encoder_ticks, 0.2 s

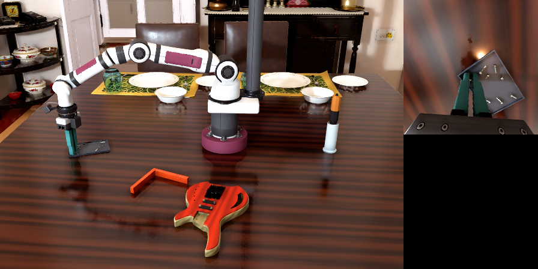R joints 79 70 49 -20 72 -168, 107 -541 775, 0 0 -100, -94 35 0, 6. Camera 1430 4 1467, -90 -6 -42, -6 100 -1
2945,2842,2602,1818,2873,132,6

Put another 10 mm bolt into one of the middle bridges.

2945,2843,2601,1818,2874,132,3
